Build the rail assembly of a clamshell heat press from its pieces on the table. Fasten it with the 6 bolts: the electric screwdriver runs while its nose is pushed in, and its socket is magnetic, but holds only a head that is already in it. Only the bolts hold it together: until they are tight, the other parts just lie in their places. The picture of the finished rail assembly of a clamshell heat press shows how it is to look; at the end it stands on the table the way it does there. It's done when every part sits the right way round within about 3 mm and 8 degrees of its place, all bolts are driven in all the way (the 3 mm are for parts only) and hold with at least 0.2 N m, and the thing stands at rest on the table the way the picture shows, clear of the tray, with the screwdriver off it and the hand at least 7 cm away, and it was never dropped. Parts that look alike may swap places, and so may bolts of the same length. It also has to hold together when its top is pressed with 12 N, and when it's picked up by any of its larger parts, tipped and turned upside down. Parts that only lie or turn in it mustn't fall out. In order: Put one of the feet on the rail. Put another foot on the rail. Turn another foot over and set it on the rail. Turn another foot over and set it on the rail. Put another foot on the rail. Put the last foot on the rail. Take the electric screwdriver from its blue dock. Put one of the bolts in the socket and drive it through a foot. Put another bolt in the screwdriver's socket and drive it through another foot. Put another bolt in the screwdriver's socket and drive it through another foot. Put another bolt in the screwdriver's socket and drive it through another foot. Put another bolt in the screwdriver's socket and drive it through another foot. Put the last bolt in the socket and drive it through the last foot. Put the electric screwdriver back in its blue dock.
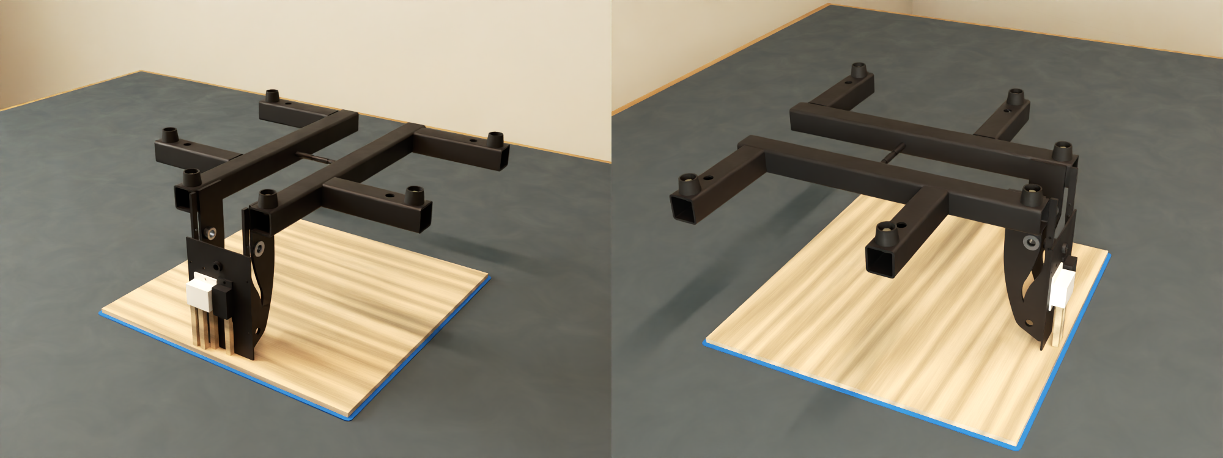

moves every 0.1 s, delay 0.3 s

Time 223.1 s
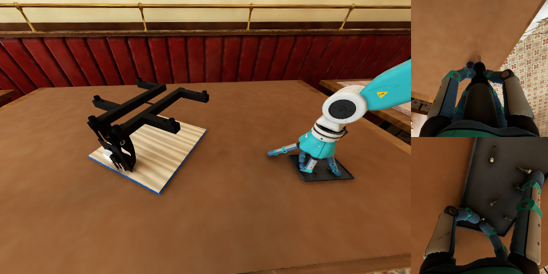C542 R577589316500600500461500408003t500492611i593500612m500509611r404500609e599479277 L367518283514599498597486479022t500518623i518500623m500482623r482500623e362432220 E512542

Rt500502497i502500498m500495496r501500501 L549494511497500488500i459502465r541502467
Ri501500499r502500502 L550494511497500487500i459502465r541502466
Rt500504498i499500500m500495497r503500503 L550494510498500487500i459502465r541502466
L548494509498500487500i459502465r541502466
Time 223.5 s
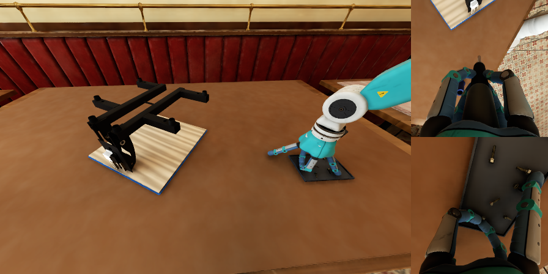C542 R577589316500600500461500408000t500494611i593500612m500506611r404500609e599479277 L389516288530595494593470480022t500518623i518500623m500482623r482500623e360435228 E512542

Ri499500501m500494496r503500502 L548494508497500487500i459502465r541502466
Rt500505497i498500501m500493495r503500502 L548495510497500487500i459502465r541502466
Ri498500502r503500503 L549497511497500487500i459502465r541502466
Rm500492495r505500504 L549497511498500487500i459502465r541502466
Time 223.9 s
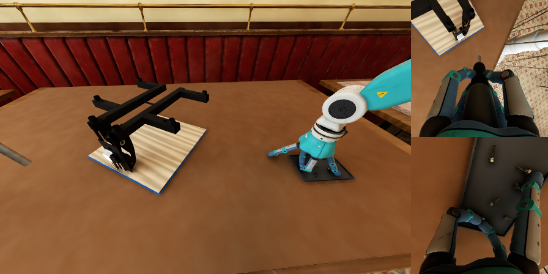C542 R577589316500600500461500408000t500495610i592500612m500506611r407500612e599479277 L411514292547588490586452481022t500518623i518500623m500482623r482500623e358439238 E512542

Ri495500504m500491494r506500504 L549496511498500487500i459502465r541502466
Rt500506496m500490493r504500503 L550496510498500488500i459502465r541502466
Rt500507495m500489492 L550496510497500488500i459502465m500540463r541502466
Rm500489491r505500503 L550496509498500488500i459502465r541502466e512513539
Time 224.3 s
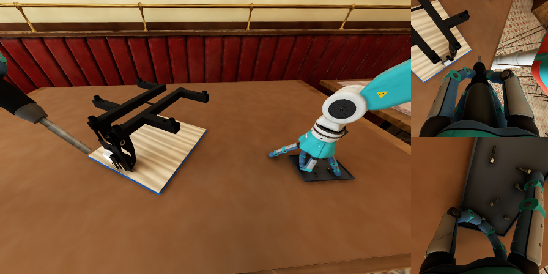C542 R577589316500600500461500408000t500495610i592500612m500506611r410500614e599479277 L433513297563576487575436484022t500518623i518500623m500482623r482500623e358444254 E512542

Rt500508494i494500504m500488490r505500503 L550497508498499489500i459502465r541503466
Rr505500503 L550498507498500490500i459502465r541503466
Ri494500504r506500504 L549499507498500490500i459502465r541503466
L548499508499499491500i459503465r541503466
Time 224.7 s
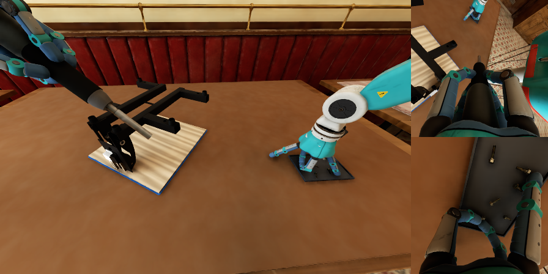C542 R577589316500600500461500408000t500495611i591500613m500506611r412500615e599479277 L455512301576563484562423486022t500518623i518500623m500482623r482500623e363451271 E512542

L546500507499500492500i459503465r541503466
L539501504499500494500i459503465r541503466
L530503501i459503465r541503466
L520503500i459503465r541503466e515503514
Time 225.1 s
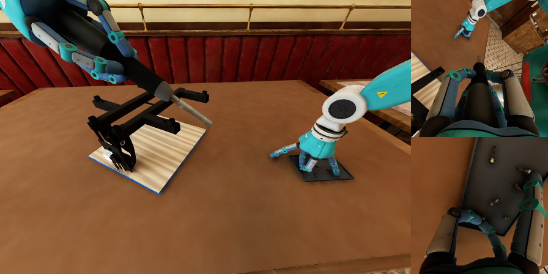C542 R577589316500600500461500408000t500495611i591500613m500506611r413500616e599479277 L477513305584552482551415489022t500517623i518500623m500482623r482500623e373460287 E512542

L512502500500500499500i459503465r541503466
L506499499i459503465r541503466
Li459503465r541503466
Rr505500503 Li459503465r541503466
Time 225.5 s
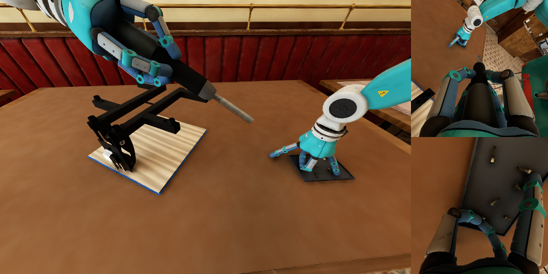C542 R577589317500600500461500408000t500495611i591500613m500506611r413500616e600479277 L489515305585549481547413490022t500517623i518500623m500482623r482500623e379463294 E512542

Li459503465r541503466
Li459503465r541503466
Rr506500503 Li459503465r541503466
Li459503465r541503466
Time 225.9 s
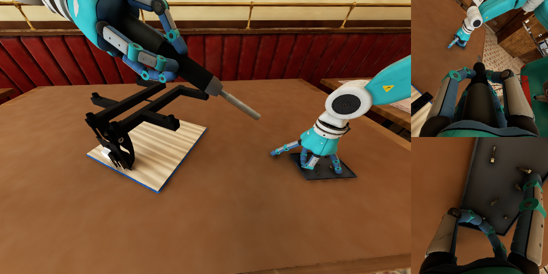C541 R578587313500600500460500408000t500495610i590500613m500506611r414500616e600477272 L491513302586548480547412489022t500517623i518500623m500482623r482500623e381462292 E512542

Li459503465r541503466
Li459503465r541503466
Li459503465r541503466
Rr506500503 Li459503465r541503466
Li459503465r541503466
Li459503465r541503466
Li459503465r541503466
Li459503465r541503466
Rr505500503 Li459503465r540503466
R500497498 Li459503465r540503466
R500491498 Li459503465r540503466
R499480498501493501500i494500504r505500503 Li459503465r540503466
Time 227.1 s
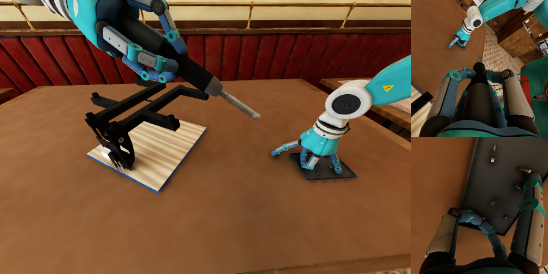C541 R578587313500600500460500408000t500495610i590500613m500506611r415500616e600477272 L491513302586548480547412489022t500517623i518500623m500482623r482500623e381462292 E512542

R496470496501484503500i494500504r504500502 Li459503465r540503466
R493467494502473506500i494500503r504500502 Li459503465r540503466
R490470492504464508500i495500503r504500502 Li459503465r540503466
R489473491506459509500i496500502 Li459503465r540503466
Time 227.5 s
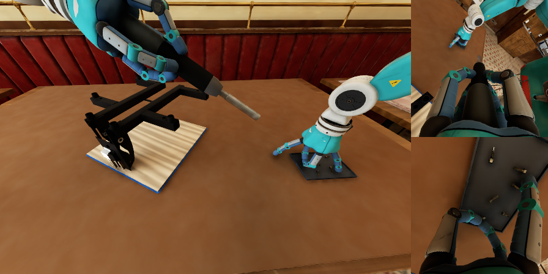C542 R578582312499600501467500406000t500495610i585500617m500506611r420500619e603471271 L491513302586548480547412490022t500517623i518500623m500482623r482500623e381461292 E512542

R489474492507458509500i496500502 Li459503466r540503467
R489475492509459508500 L499498499i459503466r540503467
R489477491511459508500 Li459503466r540503467
R490479492512459508500i498500501 Li459503465r540503467
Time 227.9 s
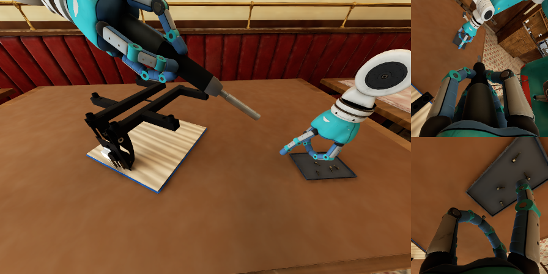C541 R573570309486599503520506402000t500495610i579500620m500506611r424500621e613465266 L491513302586548480547412489022t500517623i518500623m500482623r482500623e381462292 E512542

R490480492513459507500 Li459503465r540503467
R490481492515460507500 Li459503465r540503467
R490482492517460507500e515502485 Li459503466r540503467
R489481492518461506500i499500500 Li459503466r540503467
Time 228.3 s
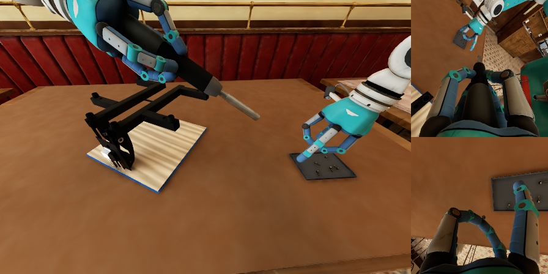C541 R568561306471596507571526434000t500495610i577500622m500506611r424500621e621464259 L491513302586548480547412489022t500517623i518500623m500482623r482500623e381462292 E512542

R488481492519462506500 Lt500469477i459503466r540503467
R488482491521462506500 Li459503466r540503467
R488482491522463505500 Li459503465r540503467
R486482490524464505500 Li459503465r540503467
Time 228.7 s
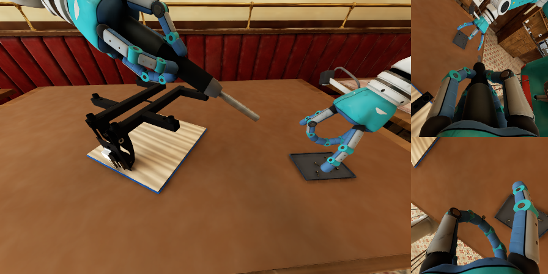C541 R563553303458590510590543493000t500495610i575500622m500506611r424500621e627466252 L491514302586548480547412489022t500517623i518500623m500482623r482500623e381462292 E512542

R485482490525464505500 Li459503466r540503467
R484483489526465504500 Li459503466r540503467
R482484488527467504500 Li459503466r540503467
R480486487527470504500e505508492 Li459503466r540503467
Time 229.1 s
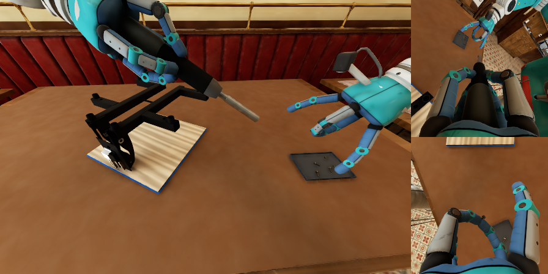C541 R557546299445583512573540555000t500495610i575500622m500506611r424500621e632470246 L491514302586548480547412489022t500517623i518500623m500482623r482500623e381462292 E512542

R480488487525473503500 Li459503466r540503467
R483491489518481502500 Li459503466r540503467
R488495492510490502500 Li459503466r540503467
R493497495 Li459503466r540503467
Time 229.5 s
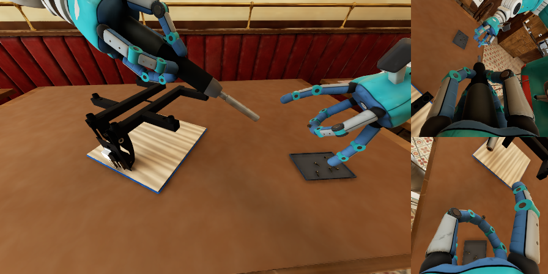C541 R549540295434574515535513593000t500495610i575500622m500506611r424500621e634473242 L491514302586548480547412489022t500517623i518500623m500482623r482500623e381462292 E512542

Rm500487490 Li459503466r540503467
Li459503466r540503467
Li459503466r540503467
Li459503466r540503467
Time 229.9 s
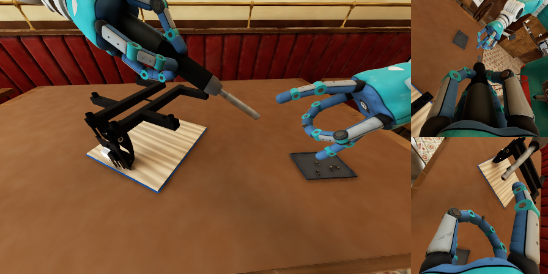C541 R544538292431571515522500598000t500495610i575500622m500506611r424500621e634474242 L491513302586548480547412489022t500517623i518500623m500482623r482500623e381461292 E512542

Li459503466r540503467
Li459503466r540503467
Li459503466r540503467
Li459503466r540503467
Li459503466r540503467
Li459503466r540503467
Li459503465r540503467
Li459503465r540503467
Li459503465r540503467
Li459503466m500539462r540504467
Li459503466r540504467
Li459503466r540504467
Li459503466r540504467
Li459503466m500539463r540504467
Li459503466r540504467
Li459503466r540504467
Li459503466r540504467
Li459503466r540504467
Li459504466r540504467
Li459504466r540504467
Li459504466r540504467
Li459504466r540504467
Li459504466r540504467
Li459504466r540504467
Li459504466r540504467
Li459504466r540504467
Li459504466r540504467
Li459504466r540504467
Li459504466r540504467
Li459504466r540504467
Li459504466r540504468
Li459504466r540504468
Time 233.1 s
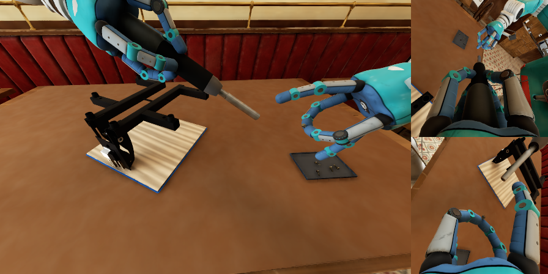C541 R544538292431571515522501597000t500495611i575500622m500506611r424500621e634474242 L491513302586548480547412489022t500517623i518500623m500482622r482500623e381461292 E512542

Li459504466r540504467
Li459504466r540504467
Li459504466r540504468
Li459504466r540504468
Li459504466r540504468
Li459504466r540504468
Li459504466r540504468
Li459504466r540504468
L502498499498498500500i459504466r540504468
L506498499494496501500i459504466r540504468
L510499498491494502500i459504466r540504468
L512499499488492502500i459504466r540504468
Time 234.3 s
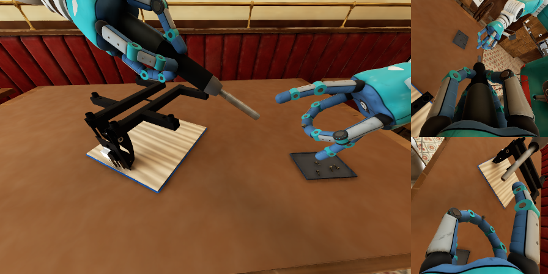C541 R544538292431571515522501597000t500495611i575500622m500506611r424500621e634474242 L491513302586548481547412491022t500517623i518500623m500482622r482500623e381461292 E512542

L513499498486492502500i459504466r540504468
L514499498486492502500i459504466r540504468
Rm500487489 L514500498486491502500i459504466r540504468
L515500498487491502500i459504466r540504468
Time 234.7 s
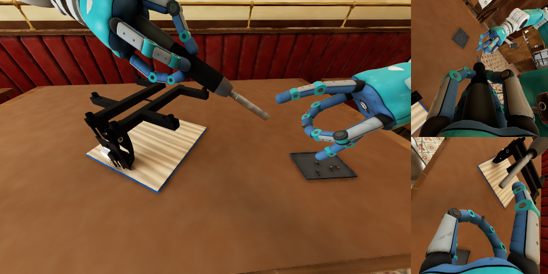C541 R544538292431571515522501597000t500495611i575500622m500506611r424500621e634474242 L496513302586547481550414511022t500517623i518500623m500482622r482500623e385460296 E512542

L516501498489493502500i459504466r540504468
L516502498493496501500i459504465r540504467
L514501497497498500500i459504466r540504468
L510501497i459504466r540504468
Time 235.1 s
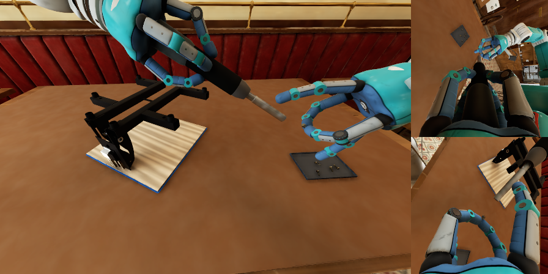C541 R544538292431571515522501597000t500495611i575500622m500506611r424500621e634474242 L503515301587547483550420534022t500517623i518500623m500482622r482500623e392459300 E512542

L506500497i459504466r540504468
L503499498500500500500i459504466r540504468
Li459504466r540504468
Li459504466r540504468
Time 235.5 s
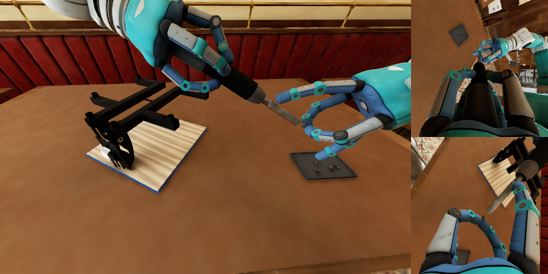C542 R544538292431571515522501597000t500495611i575500622m500506611r424500621e634474242 L508516301587547483549421537022t500517623i518500623m500482622r482500623e397460303 E512542

Li459504466r540504468
Li459504466r540504468
Li459504466r540504468
Li459504466r540504468
Li459504466r540504468
Li459504466r540504468
Li459504466r540504468
Li459504466r540504468
Li459504466r540504468
Li459504466r540504468
L501497499i459504466r540504468
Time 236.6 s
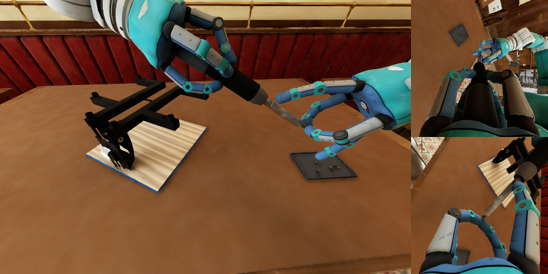C541 R544538292431571515522501597000t500495611i575500622m500506611r424500621e634474242 L508516300587547483550422537022t500517623i518500623m500482622r482500623e397460303 E512542

L502497498i459504466r540504468
L502498497i459504466r540504468
L502498497i459504466r540504468
Li459504466r540504468
Li459504466r540504468
L500498499i459504465r540504468
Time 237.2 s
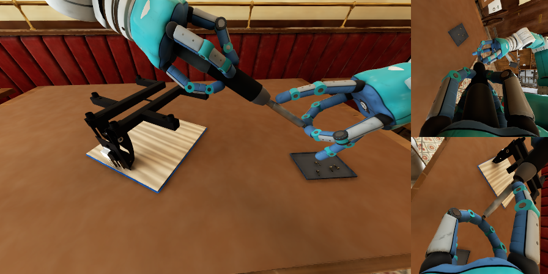C541 R544538292431571515522501597000t500495611i575500622m500506611r424500621e634474242 L509516300587547483549422537022t500517623i518500623m500482622r482500623e398459303 E512542

L501498499i459504465r540504468
Li459504465r540504468
Li459504465r540504468
Li459504465r540504468
Li459504465r540504468
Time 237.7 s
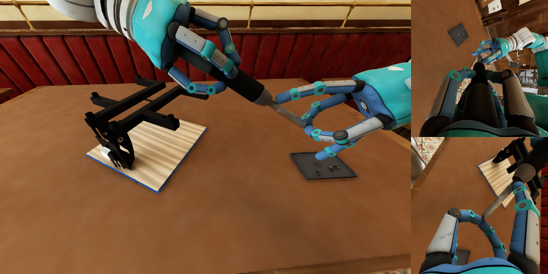C541 R545538292431571515522501597000t500495611i575500622m500506611r424500621e634474242 L510517300587547483550422537022t500517623i518500623m500482622r482500623e399459304 E512542

Li459504465r540504468
Rt500507495 Li459504465r540504468
Li459504465r540505468
Li459504465r540505468
Li459504465r540505468
Li459504465r540505468
Li459504465m501539463r540505468
L501497499i459504465m501539463r540505468
L501497498503502499500i459504465m501539463r540505468
L501498498506504498500i459504465m501539463r540505468
L500498499508504498500i459504465m501539463r540505468
L500497499507504498500i459504465m501539463r540505468
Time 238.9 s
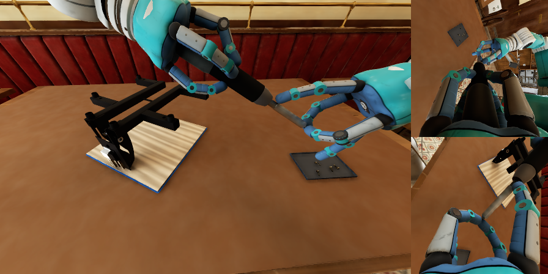C541 R545538292431571515522501597000t500495611i575500622m500506611r424500621e634474242 L510516300587547483550421535022t500517623i518500623m500482622r483500623e399459304 E512542

L500497499501501499500i459504465m501539463r540505468
L500498499494497501500i459504466m501539463r540505468
L500498499490494502500i459504466m501539463r540505468
L500498499489494502500i459504465m501539463r540505468
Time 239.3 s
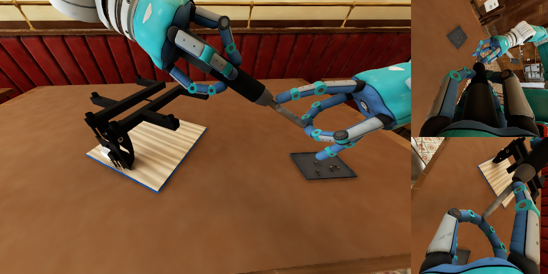C541 R545538292431571515522501597000t500495611i575500622m500506611r424500621e634474242 L510516300587546482549417527022t500517623i518500623m500482622r483500623e398460303 E512542

L500497499488494502500i459504465m501539463r540505468
L500497499488493502500i459504465m501539463r540505468
L500498499488493502500i459504465m501539463r540505468
L500498499489494502500i459504465m501539463r540505468
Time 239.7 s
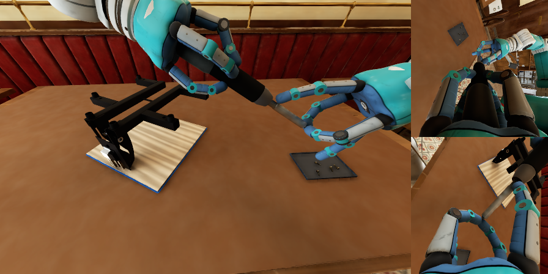C541 R545538292431571515522501597000t500495611i575500622m500506611r424500621e634474242 L510516300587547483549425544022t500517623i518500623m500482622r483500623e399459304 E512542

L500497499493496501500i459504465m501539463r540505468
Li459504465m501539463r540505468
Li459504465m501539463r540505468
Li459504465m501539463r540505468
